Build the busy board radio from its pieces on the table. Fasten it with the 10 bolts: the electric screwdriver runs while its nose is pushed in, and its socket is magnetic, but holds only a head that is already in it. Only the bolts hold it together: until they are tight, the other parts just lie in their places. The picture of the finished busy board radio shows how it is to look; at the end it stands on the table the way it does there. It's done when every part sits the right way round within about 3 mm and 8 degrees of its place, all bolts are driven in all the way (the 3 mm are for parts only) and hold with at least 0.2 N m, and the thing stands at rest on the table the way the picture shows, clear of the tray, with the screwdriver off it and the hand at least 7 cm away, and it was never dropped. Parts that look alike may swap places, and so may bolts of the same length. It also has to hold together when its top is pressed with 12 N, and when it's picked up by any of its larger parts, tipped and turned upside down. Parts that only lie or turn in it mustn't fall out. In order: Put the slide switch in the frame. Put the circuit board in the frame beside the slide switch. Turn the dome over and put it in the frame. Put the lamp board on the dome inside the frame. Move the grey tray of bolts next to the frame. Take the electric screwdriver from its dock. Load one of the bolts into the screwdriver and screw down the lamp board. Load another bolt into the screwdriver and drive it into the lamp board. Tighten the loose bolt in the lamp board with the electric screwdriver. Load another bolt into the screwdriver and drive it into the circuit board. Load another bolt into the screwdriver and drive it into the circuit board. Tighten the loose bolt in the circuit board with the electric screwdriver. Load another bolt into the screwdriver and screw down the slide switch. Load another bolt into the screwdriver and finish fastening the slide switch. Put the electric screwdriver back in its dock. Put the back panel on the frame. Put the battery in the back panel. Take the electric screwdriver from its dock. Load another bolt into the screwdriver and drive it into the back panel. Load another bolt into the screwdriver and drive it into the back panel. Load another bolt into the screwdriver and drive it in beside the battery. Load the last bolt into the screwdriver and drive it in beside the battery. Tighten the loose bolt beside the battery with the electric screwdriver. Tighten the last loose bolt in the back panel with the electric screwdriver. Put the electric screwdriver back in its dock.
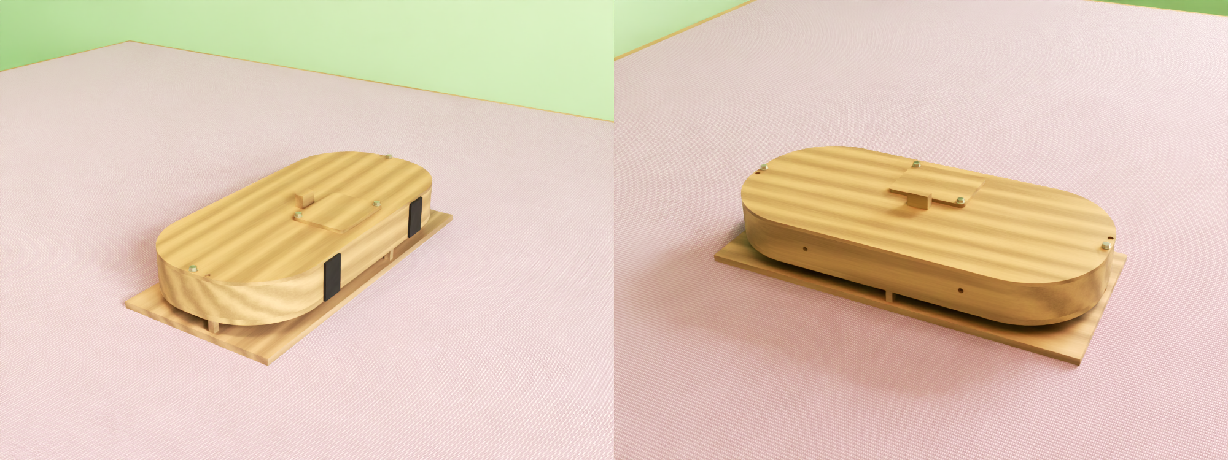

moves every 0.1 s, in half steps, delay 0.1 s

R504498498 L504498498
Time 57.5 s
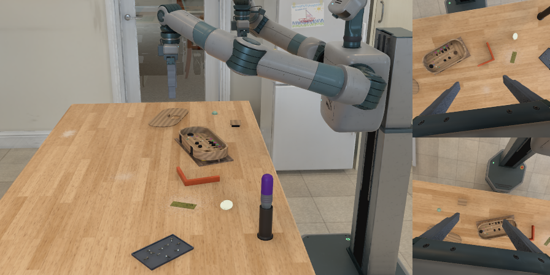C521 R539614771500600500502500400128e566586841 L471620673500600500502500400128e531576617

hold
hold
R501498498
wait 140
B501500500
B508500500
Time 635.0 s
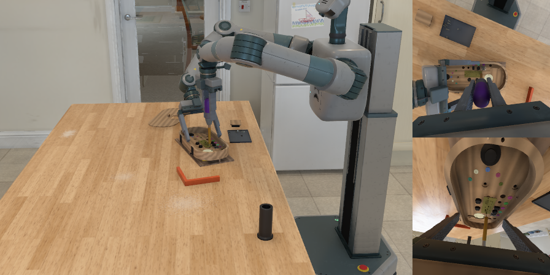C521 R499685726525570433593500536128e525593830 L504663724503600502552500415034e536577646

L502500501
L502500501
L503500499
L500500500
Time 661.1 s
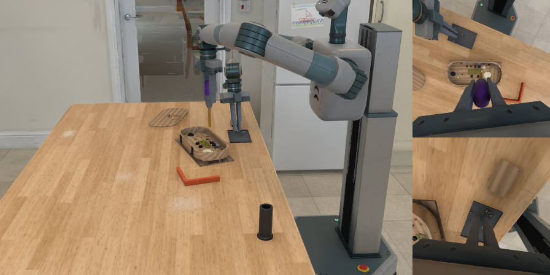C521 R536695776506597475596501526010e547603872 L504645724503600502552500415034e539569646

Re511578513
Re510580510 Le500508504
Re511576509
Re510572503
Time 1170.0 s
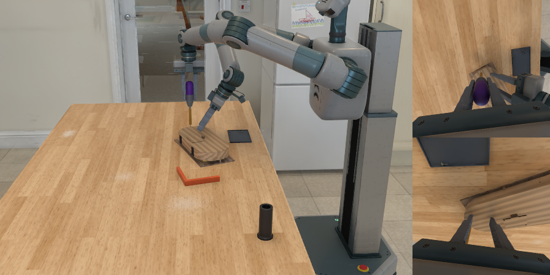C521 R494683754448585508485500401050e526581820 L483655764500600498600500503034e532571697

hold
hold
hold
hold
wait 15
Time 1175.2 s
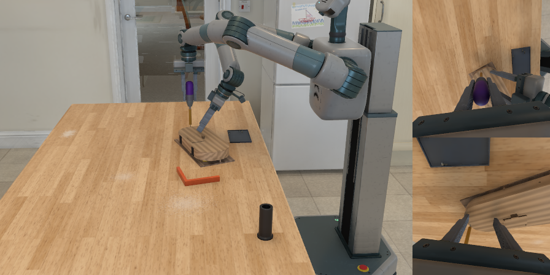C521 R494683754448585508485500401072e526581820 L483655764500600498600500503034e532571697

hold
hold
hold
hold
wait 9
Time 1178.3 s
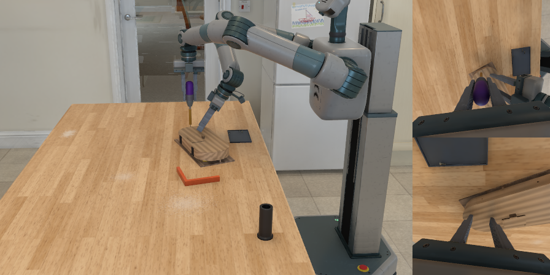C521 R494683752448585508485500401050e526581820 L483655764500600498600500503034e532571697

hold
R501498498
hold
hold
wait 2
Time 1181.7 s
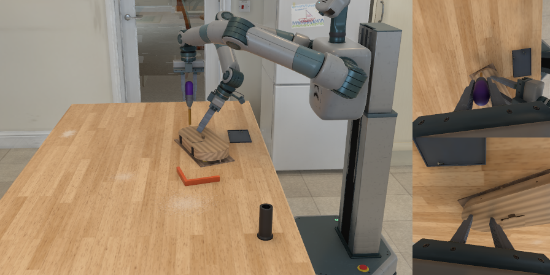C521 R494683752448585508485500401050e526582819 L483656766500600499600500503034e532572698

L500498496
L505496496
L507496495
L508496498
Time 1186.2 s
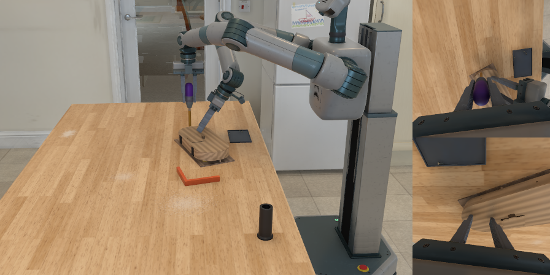C521 R494683752448585508485500401050e526582819 L483657766500600498600500503034e532573699

L500498496502500501500
L503498495
L506498494
L506498497
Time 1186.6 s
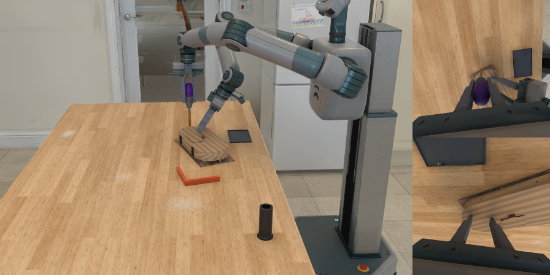C521 R494683752448585508485500401050e526582819 L482658766501600499600499503034e531574698

L507498499
L506498501
L505498503
L502498504
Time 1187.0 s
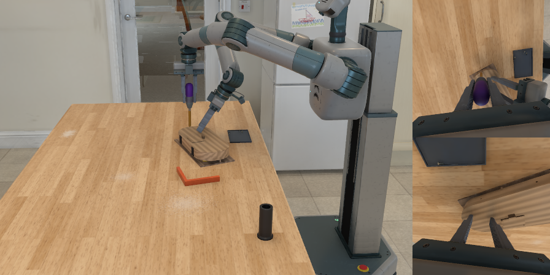C521 R494683752448585508485500401050e526582819 L483658766499600499600501503034e532573697

L501498503
L499498502
L499498497
L500498496
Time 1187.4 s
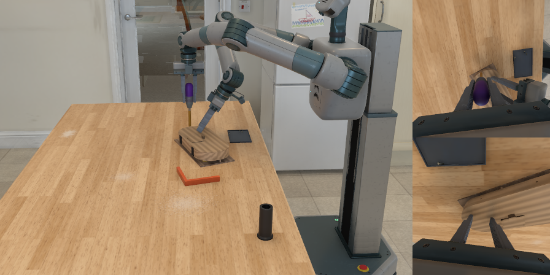C521 R494683752448585508485500401050e526582819 L483658766500600498600500503034e532573699

L501498494
L503498495
L505498496
L505498496
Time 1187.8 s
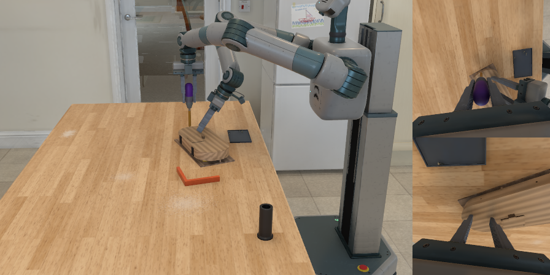C521 R494683752448585508485500401050e526582819 L483658766500600500600500503034e531574698

L505498499
hold
L504498500
L502498501
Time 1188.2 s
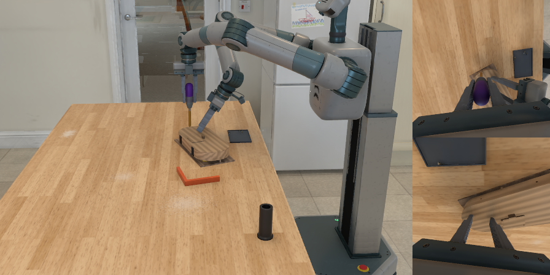C521 R494683752448585508485500401050e526582819 L483658766500600500600500503034e531573697

hold
L500498500
L501498498
hold
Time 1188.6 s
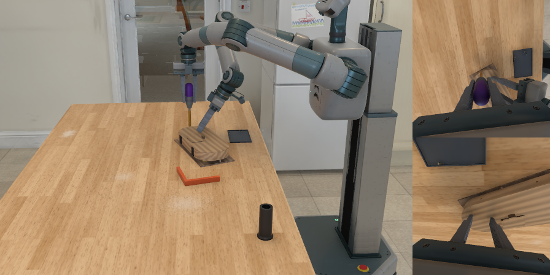C521 R494683752448585508485500401050e526582819 L483658766500600499600500503034e531573698

L502498497
L503498495
hold
hold
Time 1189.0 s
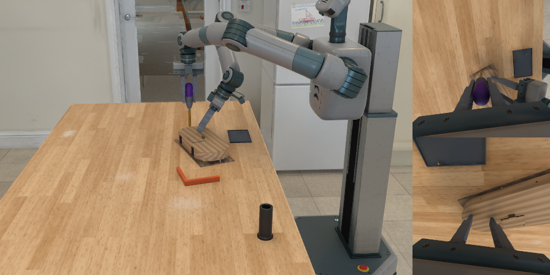C521 R494683752448585508485500401050e526582819 L483658766500600499600500503034e531573698

L504502498
L503504499
L503508499
L503508499
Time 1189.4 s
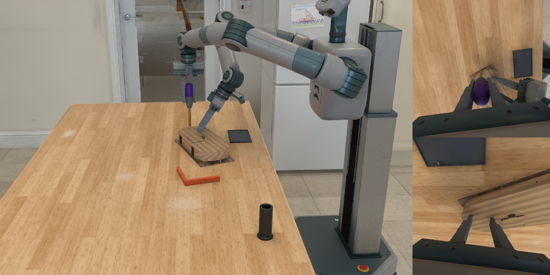C521 R494683752448585508485500401050e526582819 L483658766500600500600500503034e531573697

R501500498 L503508499
R501502498
R501504498
R500506500
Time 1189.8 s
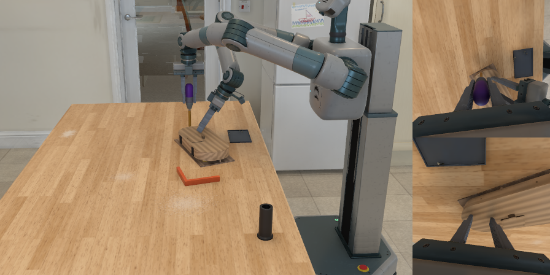C521 R494683752448585508485500401050e526582819 L483658766500600499600500503034e531574698

hold
R501504498
hold
hold
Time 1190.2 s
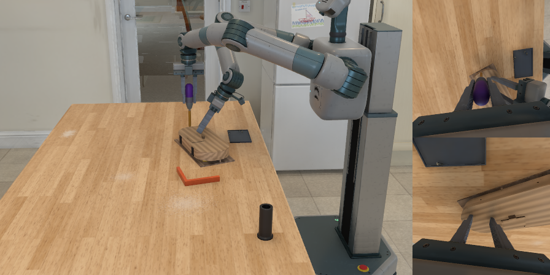C521 R494684752448585508485500401050e525583819 L483658766500600499600500503034e531574698

hold
hold
hold
hold
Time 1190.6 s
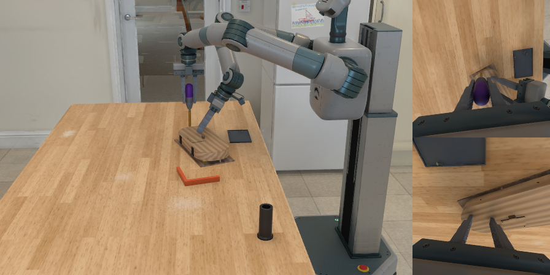C521 R494684752448585508485500401050e525583818 L483658766500600499600500503034e531574698

hold
L503502499
L503498499
L504496498
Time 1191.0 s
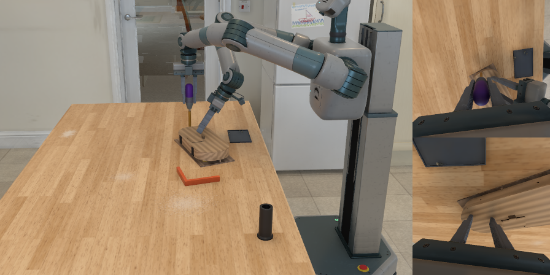C521 R494684752448585508485500401050e525583818 L483658766500600499600500503034e531574698

L502496497
hold
hold
hold
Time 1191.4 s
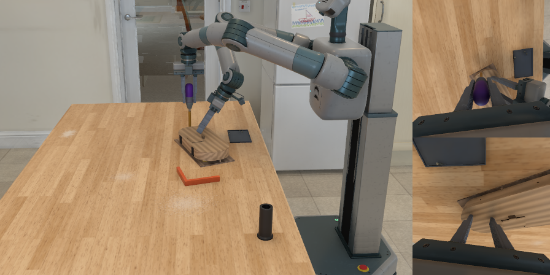C521 R494684752448585508485500401050e525583818 L483658766500600500600500503034e531574697

hold
L503498499
hold
hold
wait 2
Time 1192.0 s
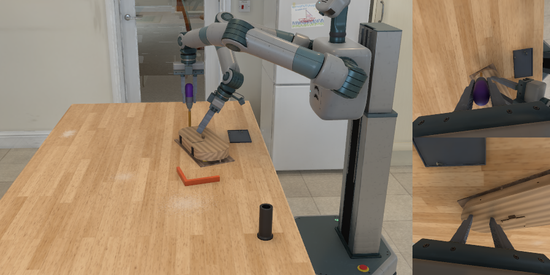C521 R494684752448585508485500401050e525583818 L483658766500600499600500503034e531574698

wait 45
L504496498
L503492499
L503486499
L503476499
R503498499 L503464499
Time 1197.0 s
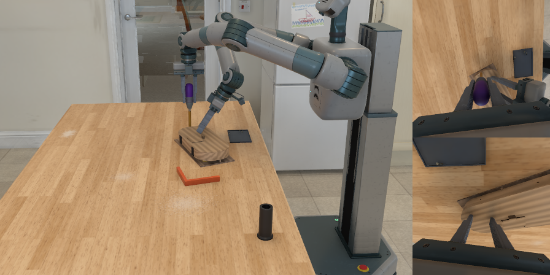C521 R494684752448585508485500401050e525583818 L483658766500600499600500503034e531574698

R504492500 L503456499
R509480500 L503448499
R513462498 L503444499
R521444496 L503446499
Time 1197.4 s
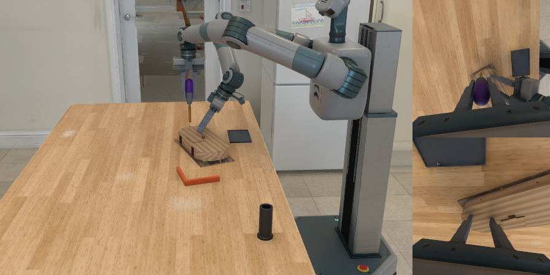C521 R494684752448585508485500401050e526582819 L483652766500600499600500503034e532571698

R528430495498502499500 L504456498
R536424497494510499500 L503470499
R541430500487520499500 L501482498
R545446505476538498496e516474525
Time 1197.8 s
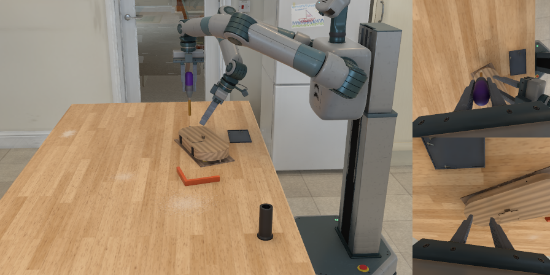C521 R498674751448585507484499401050e528575820 L483645766500600499600500503034e534568698

R547468511462558494500
R546488517452578491497
R545504521444592489500e501536558
R544514523441602487497
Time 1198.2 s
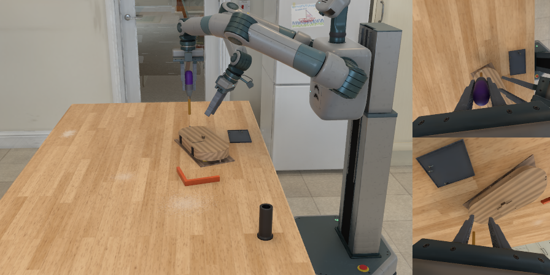C521 R505667753452587505457482412043e531573826 L483644766500600499600500503034e534568698

R543518525441608487500
R543520525442610485496e503554564
R541522526444612484500 L504496498
R541522526447612484497
